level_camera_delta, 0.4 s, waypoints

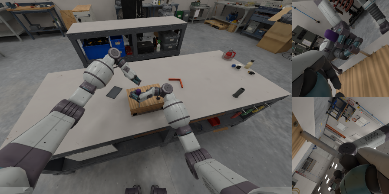R -111 495 469, -89 -5 46, -45 -11 -89, 0, tips 47 77 128, 30 51 81, 8 50 80. L -68 519 577, 43 89 16, -62 16 77, 1, tips 24 -43 133, 27 -74 135, 9 -54 93. Base. Head 0 50. Camera 713, 0 77 64, 100 0 0

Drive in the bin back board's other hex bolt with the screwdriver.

R500503499501499502500t499503499i501507492m501503496 L500500501499499500501t499499499i500501500m500501500 B500500500 E498498
